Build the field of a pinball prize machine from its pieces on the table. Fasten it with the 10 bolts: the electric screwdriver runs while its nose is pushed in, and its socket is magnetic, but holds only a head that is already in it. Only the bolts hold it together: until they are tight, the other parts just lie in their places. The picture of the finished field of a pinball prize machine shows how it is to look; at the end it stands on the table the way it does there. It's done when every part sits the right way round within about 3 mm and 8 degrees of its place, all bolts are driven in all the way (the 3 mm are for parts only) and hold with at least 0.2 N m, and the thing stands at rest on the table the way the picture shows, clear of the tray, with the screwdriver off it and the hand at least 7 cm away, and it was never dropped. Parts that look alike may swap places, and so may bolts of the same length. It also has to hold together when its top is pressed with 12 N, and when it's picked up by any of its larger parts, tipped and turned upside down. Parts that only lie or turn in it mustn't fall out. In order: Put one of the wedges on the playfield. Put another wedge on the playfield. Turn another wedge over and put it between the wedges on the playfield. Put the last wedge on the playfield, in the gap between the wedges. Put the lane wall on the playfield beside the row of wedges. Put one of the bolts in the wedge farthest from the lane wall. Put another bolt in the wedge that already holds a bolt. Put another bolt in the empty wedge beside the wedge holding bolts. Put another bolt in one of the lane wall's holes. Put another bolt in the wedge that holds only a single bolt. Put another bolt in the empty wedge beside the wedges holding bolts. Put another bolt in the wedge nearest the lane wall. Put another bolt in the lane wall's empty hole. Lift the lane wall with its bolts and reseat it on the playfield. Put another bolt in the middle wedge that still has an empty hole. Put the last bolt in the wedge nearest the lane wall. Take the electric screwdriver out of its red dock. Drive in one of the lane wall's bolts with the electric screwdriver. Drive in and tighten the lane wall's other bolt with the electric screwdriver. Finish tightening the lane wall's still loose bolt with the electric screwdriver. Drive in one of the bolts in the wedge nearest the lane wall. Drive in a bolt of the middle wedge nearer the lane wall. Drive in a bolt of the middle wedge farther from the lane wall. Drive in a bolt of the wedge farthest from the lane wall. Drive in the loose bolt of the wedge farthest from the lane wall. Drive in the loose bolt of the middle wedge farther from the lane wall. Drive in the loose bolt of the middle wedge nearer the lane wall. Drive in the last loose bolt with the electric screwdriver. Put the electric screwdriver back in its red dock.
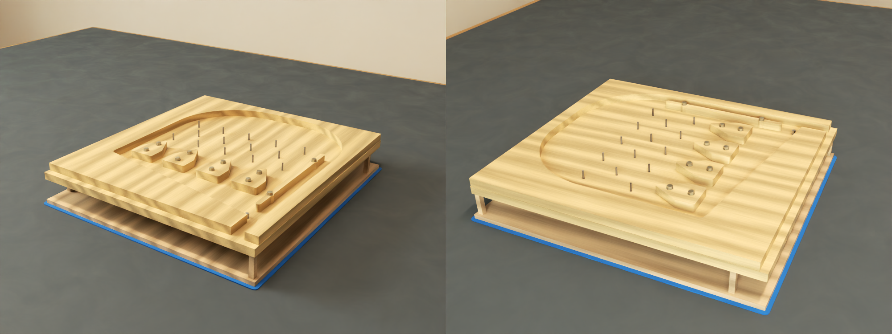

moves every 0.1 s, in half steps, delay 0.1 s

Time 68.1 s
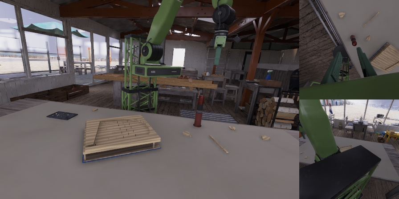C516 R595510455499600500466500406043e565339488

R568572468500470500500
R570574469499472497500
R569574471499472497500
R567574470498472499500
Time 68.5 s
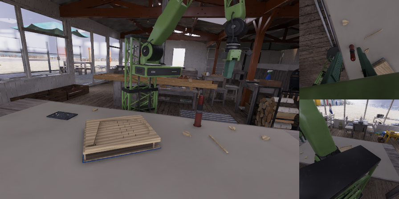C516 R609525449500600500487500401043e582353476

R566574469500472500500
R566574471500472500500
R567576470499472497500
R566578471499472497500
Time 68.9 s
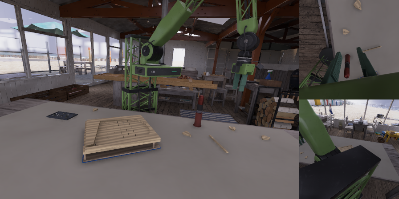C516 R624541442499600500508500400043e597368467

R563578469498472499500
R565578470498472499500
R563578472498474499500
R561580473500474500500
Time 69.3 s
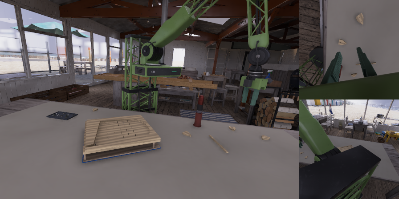C516 R638558436500600500529500404043e610385461

R558582473500474500500
R557582475499476497500
R550576478499480497500
R540566483498484499500
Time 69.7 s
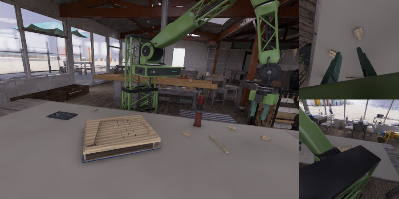C516 R650575430500600500546500411043e620403455

R529556488498488499500
R520542491500492500500
R509522494500496500500
hold
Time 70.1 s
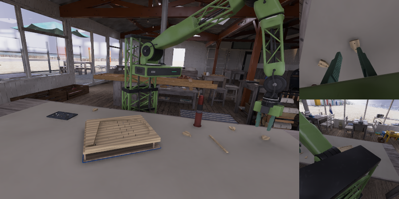C516 R657588428500600500554500416043e626415453

hold
hold
hold
hold
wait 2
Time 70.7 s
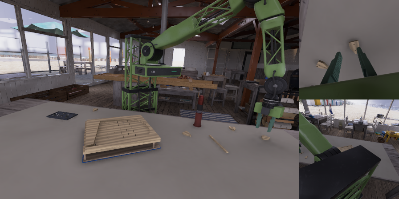C516 R657588427500600499555499416043e627416452

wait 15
R504508498
R509516494
R512526489
R513532487
R512534489
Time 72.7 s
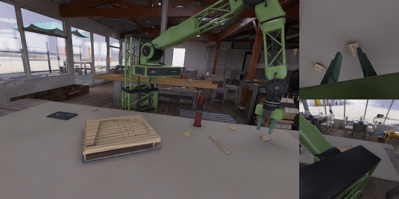C516 R659591426500600499555500416043e628419451

R510530492
R505524496
R504518498499500497460
R501510498501500498460
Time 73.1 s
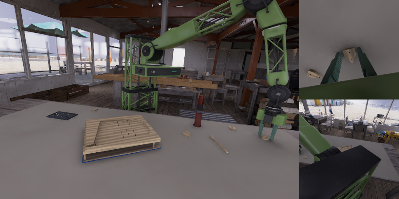C516 R661598424500600500555500416043e630425450

R500504500500500500460
hold
hold
hold
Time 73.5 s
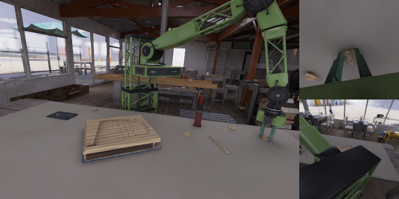C516 R661599424501600499555499416031e630427449

hold
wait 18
R500494500
R500482500
R500464500
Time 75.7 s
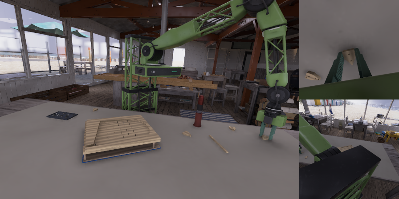C516 R661598424501600499555499416031e630426449

R500448500
R500432500
R500424500
R500428500
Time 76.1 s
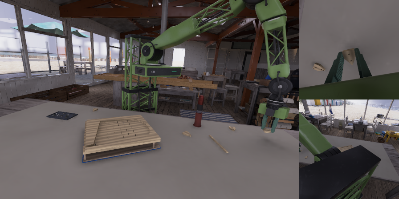C516 R661586424501600499555499416031e627417452

R500438500
R500462500
R500484500
hold
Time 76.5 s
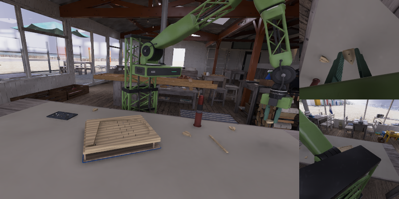C516 R661575424501600499555499416031e623407455

hold
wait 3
B500501498
B502502494
B504503488
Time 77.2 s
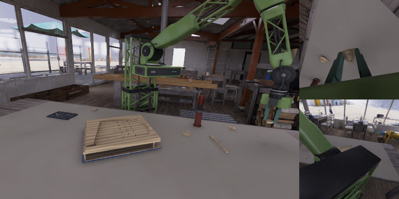C516 R661575424501600499555499416031e623407455

B506506481
B508509475
B510511469
B512513464
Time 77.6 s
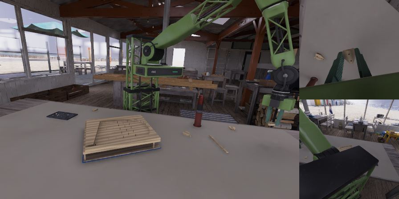C516 R656575415501600499550499413031e620407448

B514515458
B516518452
B517522447
B518526442
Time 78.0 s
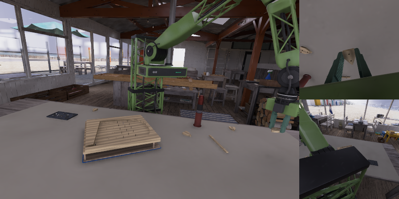C516 R645575395500600499539499408031e614407432

B519530438
B520533433
B520537429
B519541426
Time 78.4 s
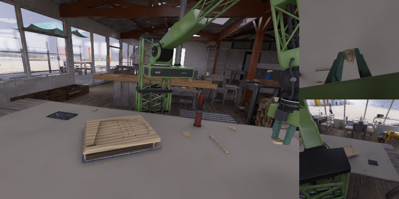C516 R627575370500600499522499402031e602407413

B519546423
B517550420
B515553417
B512555416
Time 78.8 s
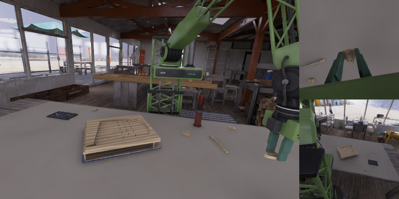C516 R601576348500600499499499400031e587407394

B509558414
B505559413
B501560412
B498560413
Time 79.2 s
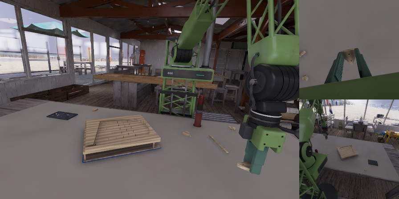C516 R571575334500600499474499403031e569407383

B494560413
R500500500 B489559414
B486556415
B484553416
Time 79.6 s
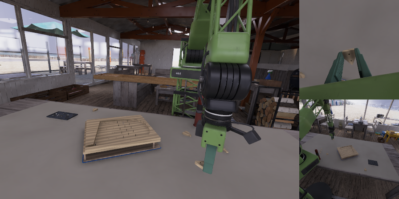C516 R541575336500600499450499413031e551407383

B482549418
B479546421
B478541425
B477537428
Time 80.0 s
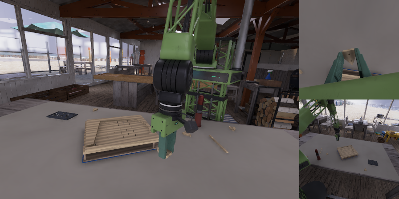C516 R514575349500600499431499428031e535407393

B478533431
B478529435
B478525440
B480522445
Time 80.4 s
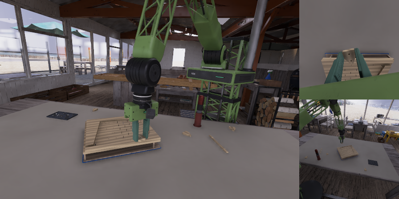C516 R494575370500600499417499444031e524407409

B482518450
B484514455
B486512461
B488510467
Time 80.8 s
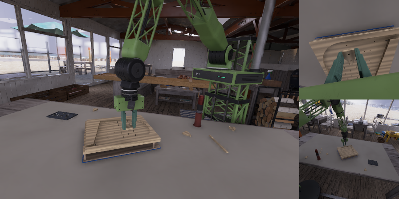C516 R481575391499600499410499457031e517407425

B490507473
B492505478
B494504484
B497503491
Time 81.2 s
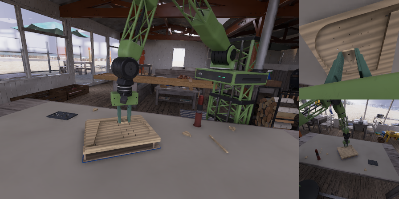C516 R475575404499600499407499465031e513407435

hold
hold
hold
hold
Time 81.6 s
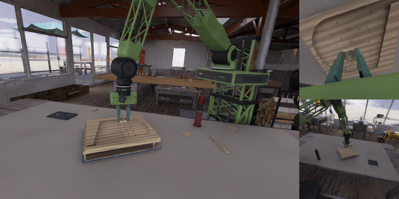C516 R474575407499600500406499466031e513407436

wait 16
R499498502500502500500
R496496502500508500500
R492496505500514500500
R487496508500520500500
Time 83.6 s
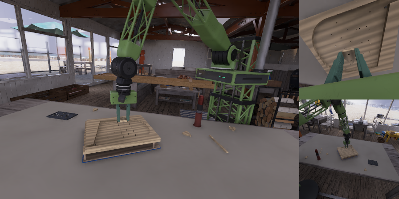C516 R474575407499600500405499468031e513406437

R483496511500528500500
R481496511500532500500
R478498512500536500500
R478500512500536500500
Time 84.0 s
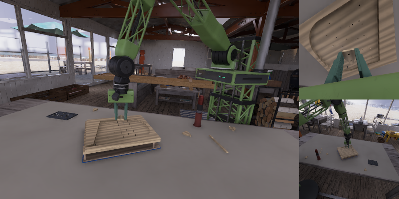C516 R470574409499600500401499487031e511406439

R479502515500536500500
R479504515500538500500
R479504515500538500500
R478504512500536500500
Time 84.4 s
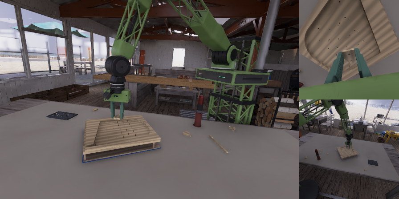C516 R466574412499600500401499514031e509407442

R478506512500536500500
R479506515500538500500
R479506515500538500500
R479506515500536500500
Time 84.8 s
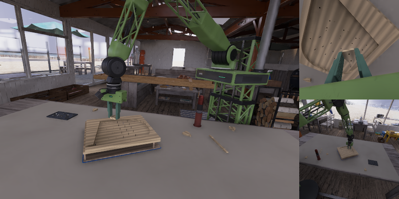C516 R461576414500600500409500541031e506409444

R478508512500536500500
R477508514500538500500
R479510515502538501500
R479512515502536501500
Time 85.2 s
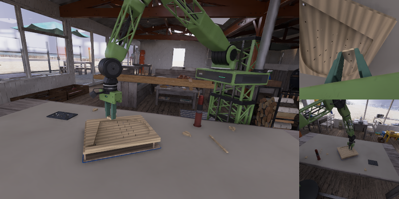C516 R456577417500600500423500564031e503411447

R478512512500536500500
R477512514500538500500
R480512513500536500500
R482514512500532500500
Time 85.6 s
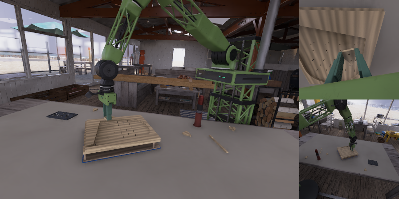C516 R451580420500600500444500583031e500415449

R483514511500526500500
R487514508499522502500
R492512505499514502500
R496506502500506500500
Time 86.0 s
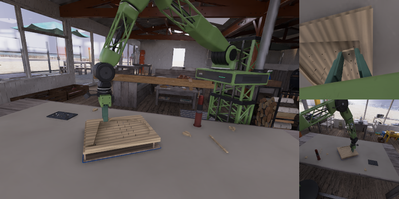C516 R448583422500600500462500593031e497418451

hold
hold
hold
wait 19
R503504499
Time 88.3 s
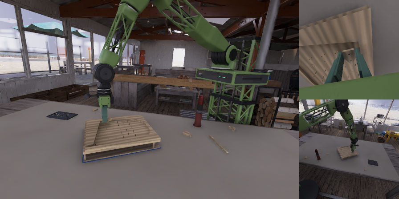C516 R447583423500600500465500594031e497419451

R504510500
R506514502
R505516503
R503516502502502501500
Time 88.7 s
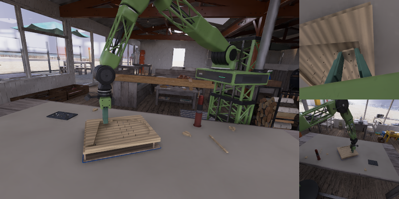C516 R448585423500600500465500594031e496420450

R502516501
R502512501
R500510500
R500506500
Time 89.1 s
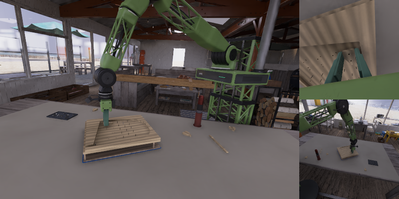C516 R449588423499600501465499594031e496422450

hold
hold
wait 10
R503502499501500498515
R503502499501500498505
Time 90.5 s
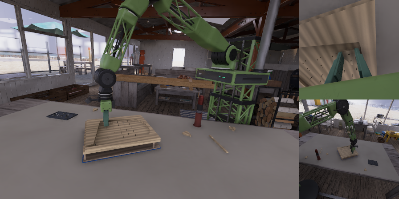C516 R449589423499600501465499594031e496422449

R500500500
hold
hold
hold
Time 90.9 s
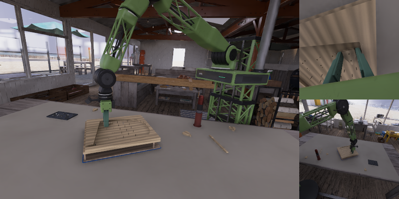C516 R449589423500600501465499594036e496423449

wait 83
R500496500
R500486500
R499476502500502500500
R497470508500504500500
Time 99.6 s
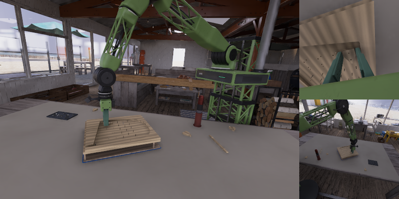C516 R449587423500600501465499594036e496422450

R493470515500510500500
R488470523500518500507
R482476531500524500500
R478484541500530500500
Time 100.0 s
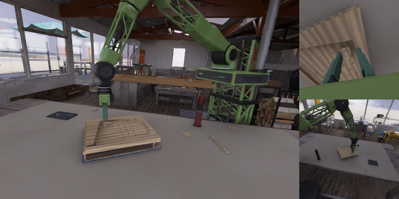C516 R447581427500600501475499597044e497416453

R475494546500534500500
R476498549499536502500
R475502550499536502500
R473500552500536500500
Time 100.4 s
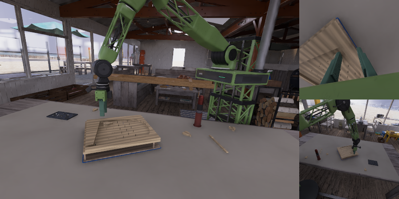C516 R442579437499600501500499600043e494415460

R473502549500536500500
R473504549500538500500
R475504550500538500500
R475504550500536500500
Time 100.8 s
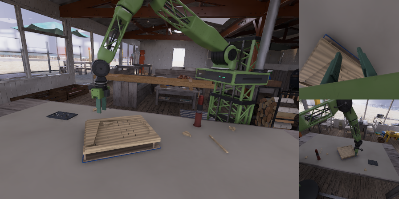C516 R436580448500600500527500596043e490416468

R476504549500536500500
R475506550500536500500
R475506550500536500500
R475506550500538500500
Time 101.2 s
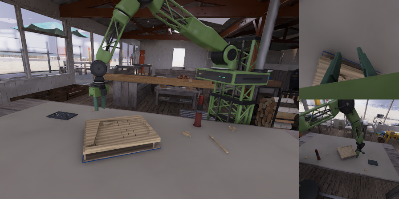C516 R430581458500600500552500586043e486417476

R473506549500538500500
R473506549500536500500
R475506550502536501500
R476506549502536501500
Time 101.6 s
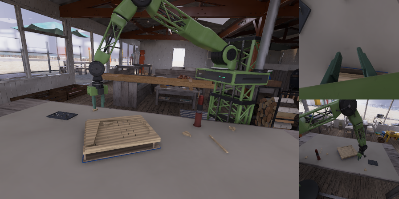C516 R425582469500600500573500568043e483419484

R473508549500536500500
R473508549499536502500
R475508550500538500500
R476508549500538500500
